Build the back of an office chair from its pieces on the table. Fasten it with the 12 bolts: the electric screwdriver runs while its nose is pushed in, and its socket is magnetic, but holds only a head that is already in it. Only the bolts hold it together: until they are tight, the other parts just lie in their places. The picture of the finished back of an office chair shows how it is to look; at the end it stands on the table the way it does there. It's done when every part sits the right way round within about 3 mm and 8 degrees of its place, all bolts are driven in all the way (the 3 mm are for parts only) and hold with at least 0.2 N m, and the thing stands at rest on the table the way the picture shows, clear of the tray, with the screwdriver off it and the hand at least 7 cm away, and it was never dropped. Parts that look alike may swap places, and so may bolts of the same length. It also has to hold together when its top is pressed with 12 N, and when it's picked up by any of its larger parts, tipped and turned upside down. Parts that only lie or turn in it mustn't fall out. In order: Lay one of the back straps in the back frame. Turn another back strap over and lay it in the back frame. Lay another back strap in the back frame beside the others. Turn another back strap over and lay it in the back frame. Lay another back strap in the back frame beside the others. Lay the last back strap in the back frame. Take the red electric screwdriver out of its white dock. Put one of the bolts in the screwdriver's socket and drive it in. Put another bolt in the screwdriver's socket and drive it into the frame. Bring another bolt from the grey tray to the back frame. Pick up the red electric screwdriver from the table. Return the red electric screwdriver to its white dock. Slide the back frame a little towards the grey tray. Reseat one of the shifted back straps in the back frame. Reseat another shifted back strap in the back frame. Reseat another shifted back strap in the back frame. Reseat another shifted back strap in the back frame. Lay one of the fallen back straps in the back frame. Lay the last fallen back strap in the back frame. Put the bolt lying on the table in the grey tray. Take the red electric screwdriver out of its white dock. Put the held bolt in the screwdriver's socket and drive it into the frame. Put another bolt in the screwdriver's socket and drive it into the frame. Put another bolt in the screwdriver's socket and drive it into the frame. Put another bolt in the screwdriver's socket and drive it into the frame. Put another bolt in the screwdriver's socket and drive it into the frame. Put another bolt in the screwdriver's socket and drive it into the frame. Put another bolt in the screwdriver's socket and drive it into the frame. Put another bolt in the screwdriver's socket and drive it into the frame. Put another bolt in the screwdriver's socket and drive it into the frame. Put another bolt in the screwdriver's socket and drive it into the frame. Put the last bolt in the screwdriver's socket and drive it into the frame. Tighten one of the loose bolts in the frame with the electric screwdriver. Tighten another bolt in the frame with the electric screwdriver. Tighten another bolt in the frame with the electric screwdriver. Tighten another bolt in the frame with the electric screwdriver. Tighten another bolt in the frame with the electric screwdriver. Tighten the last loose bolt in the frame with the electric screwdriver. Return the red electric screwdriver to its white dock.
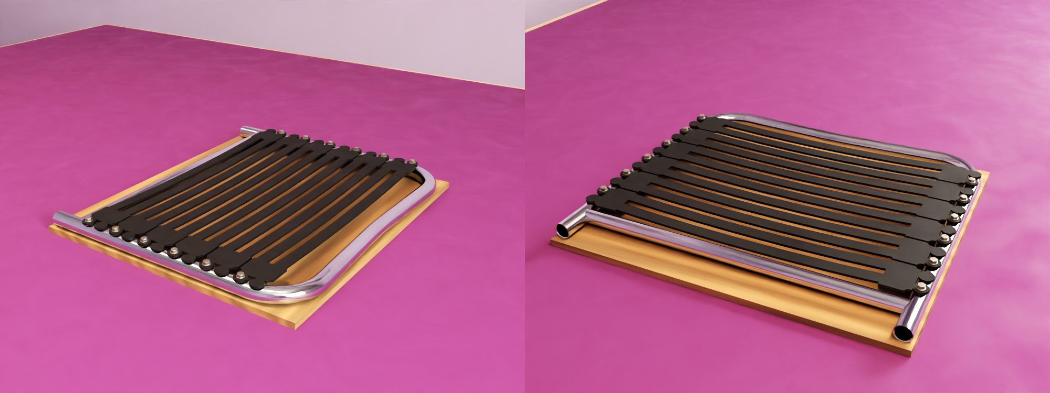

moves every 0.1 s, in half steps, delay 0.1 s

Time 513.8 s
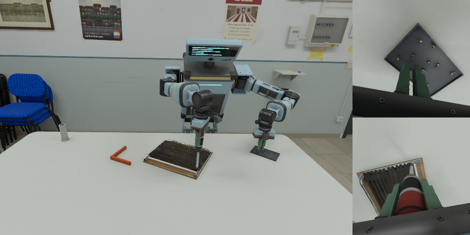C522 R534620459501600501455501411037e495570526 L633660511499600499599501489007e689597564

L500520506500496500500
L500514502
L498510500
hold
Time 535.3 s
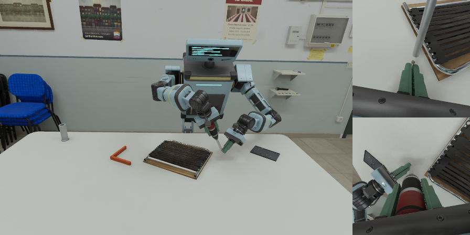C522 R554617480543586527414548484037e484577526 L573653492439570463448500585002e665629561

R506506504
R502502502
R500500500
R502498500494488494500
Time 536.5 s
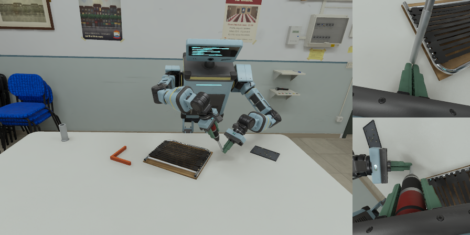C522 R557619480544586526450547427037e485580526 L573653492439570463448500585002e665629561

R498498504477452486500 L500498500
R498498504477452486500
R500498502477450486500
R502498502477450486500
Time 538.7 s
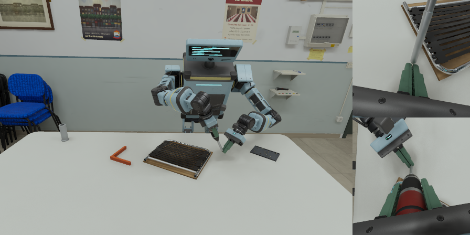C522 R557619481543586527518521404037e485583527 L573653492440571463448500585002e665629560

R500500498528556518500
R500498498528556518500 L500498502500500502500
R500498498526556518500
R500498498526556518500
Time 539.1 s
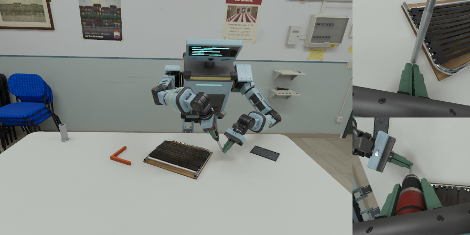C522 R556619481544586527474541413037e485582526 L573652492439570463448500585002e665629560

R500498496526556518500
R498500496528556518500
R498500496528556518500
R498498496526556518500
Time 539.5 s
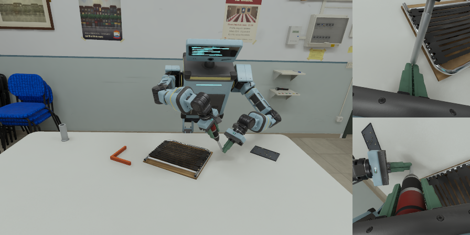C522 R556620480543586528436551442037e485581526 L573652492439570463448499585001e665629561

R500498498526556518500
R500498498523554516500
R500500498513530509500
R500500498498502500500
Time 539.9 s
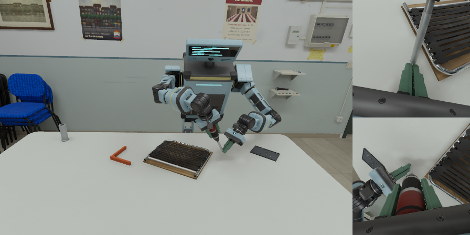C522 R556620480543586527414548485037e485580526 L573653492439570463447499585002e665629561

R500500500494492496500
hold
hold
hold
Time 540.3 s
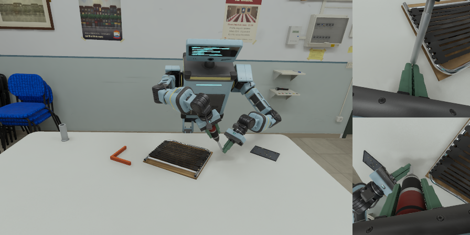C522 R556620480543586528414548484037e485580526 L573653492439570463447499585002e665629561

hold
hold
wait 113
L500500500500500500514
L500500500500500500508
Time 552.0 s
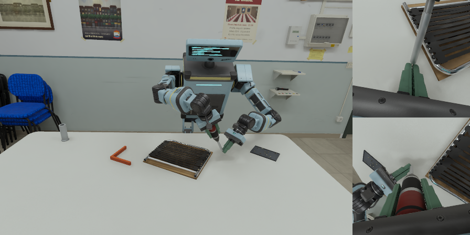C522 R556620480543586528414548484037e485580526 L573653492439570463447499585002e665629561

R500498500498500500500
hold
hold
R498492498 L502502500
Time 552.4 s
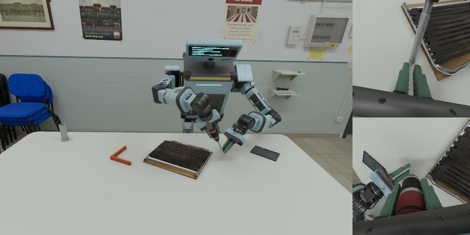C522 R556620480543586526414548484037e485580526 L573653492439570463448499585009e665629561

R494488498 L502504502
R482486501498496500500 L512504505500500498500
R466484505494492502500 L525504508504500494511
R444486506488486505500 L543506511507500487500
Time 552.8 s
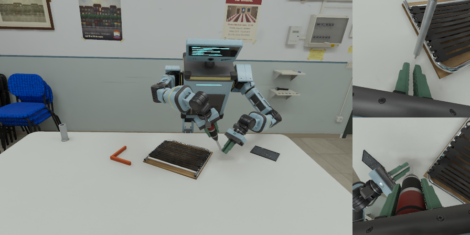C522 R553618480542587526414547481037e484579527 L575653493440571463447500585009e666629561

R423492510484480505500 L557506515511502481500
R407498515483476507500 L576502520514502477500
R398502524483474509500e416488531 L590500525516500473500
R394500527483472509500 L598502526518500469500
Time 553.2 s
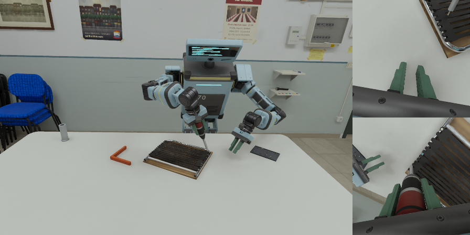C522 R535617483534592521416539462037e471577530 L589654496451582470448500585020e672624562

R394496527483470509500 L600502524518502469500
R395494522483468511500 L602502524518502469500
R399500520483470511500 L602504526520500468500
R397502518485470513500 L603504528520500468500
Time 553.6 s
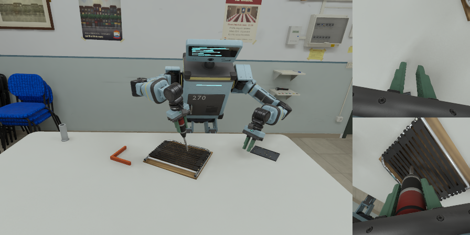C522 R512617488522597514425526439037e453575538 L611655502472594482449501586020e681616565

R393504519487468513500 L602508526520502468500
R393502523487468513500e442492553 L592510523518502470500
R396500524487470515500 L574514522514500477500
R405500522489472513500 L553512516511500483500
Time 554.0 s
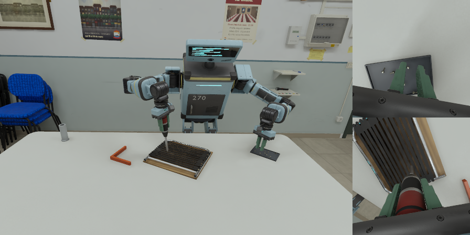C522 R489618492510599506440511421037e439575549 L632656508493600496449500586020e687610567

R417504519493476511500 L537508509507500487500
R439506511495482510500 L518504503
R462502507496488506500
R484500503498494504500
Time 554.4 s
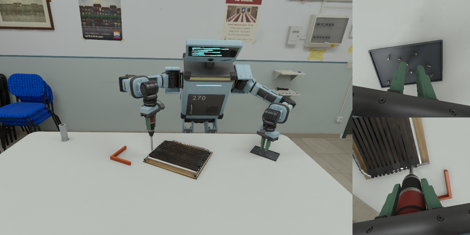C522 R473620496501600501454502411037e431575559 L639658510500600500449500586020e689608569

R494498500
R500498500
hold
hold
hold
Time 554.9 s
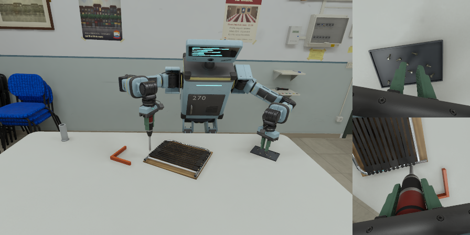C522 R471620496500600501455501411037e430575560 L639658510500600500449500586020e689608569

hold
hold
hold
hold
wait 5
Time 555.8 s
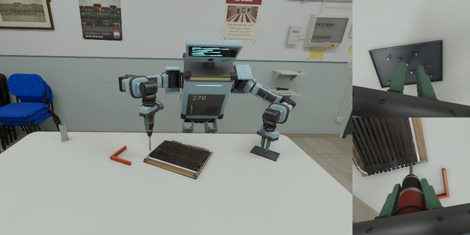C522 R471620496500600501455501411037e430575560 L639658510500600500449500586020e689608569

hold
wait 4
L498502500
L494506498500498498500
L488512495500496498500
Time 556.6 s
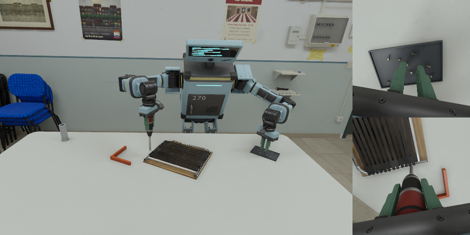C522 R471620496500600501455501411037e430575560 L638658510501600500449500586020e688609569

L483516491500494500500
L483520493
L488520495502496500500
L494516496
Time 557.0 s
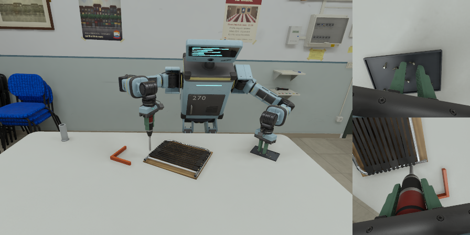C522 R471620496500600501455501411037e430575560 L635662508501600500446500584020e686611566

L498512500
hold
L500502500
hold
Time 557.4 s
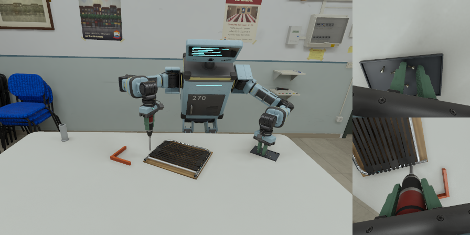C522 R471620496500600501455501411037e430575560 L634664508501600501445500584020e685612566

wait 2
L500502500500500500497
hold
L500500500
L500500500500500500497
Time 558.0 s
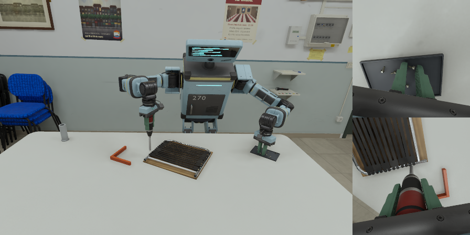C522 R471620496500600501455501411037e430575560 L635664508501600501445500584017e685612566

hold
L500500502500500500497
hold
L500500500500500500497
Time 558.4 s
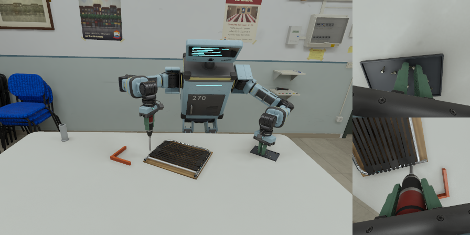C522 R471620496500600501455501411037e430575560 L634664508501600501445500584012e685612566

L500502500
hold
hold
hold
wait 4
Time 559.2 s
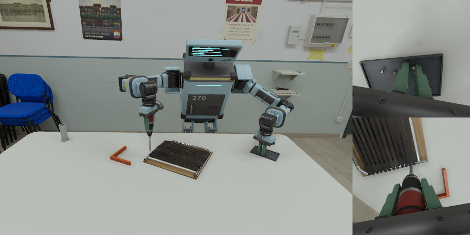C522 R471620496500600501455501411037e430575560 L634664508501600501445500584012e685612566

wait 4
L500498500
L500494500500498500500
L500490502498484500500
L500490504500468500500
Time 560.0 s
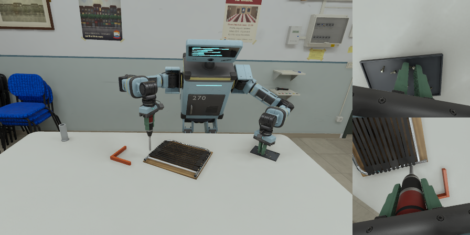C522 R471620496500600501455501411037e430575560 L634664508501600501445500583012e685612566

L501492508500446500500
L499496508500426500500
L499498510500416500500
L499498508500412500500
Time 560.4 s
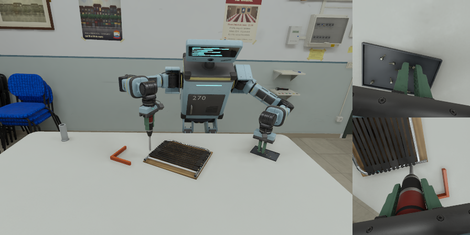C522 R471620496500600501455501411037e430575560 L634662510501600501417500555012e685613567

L501500510500410500500
L499500510500410500500
L499502510500414500500
L499504510500422500500
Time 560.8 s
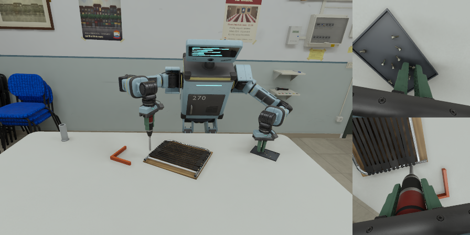C522 R471620496500600501455501411037e430575560 L634662512500600501400500491012e685616569

L500506506500442500500
L500510504500464500500
L500510502500482500500
L500508500
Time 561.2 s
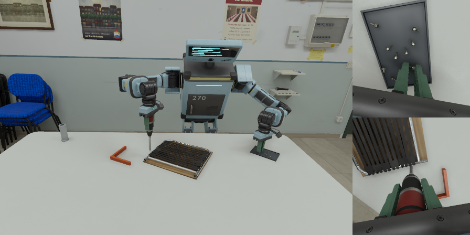C522 R471620496500600501455501411037e430575560 L634663514499600501415500448012e684619571

hold
hold
hold
hold
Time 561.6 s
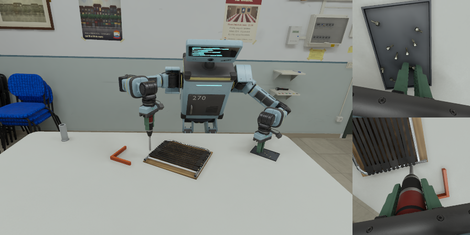C522 R471620496500600501455501411037e430575560 L633664514499600501416500446012e684619571

hold
L500500500500500500507
hold
hold
L500498500
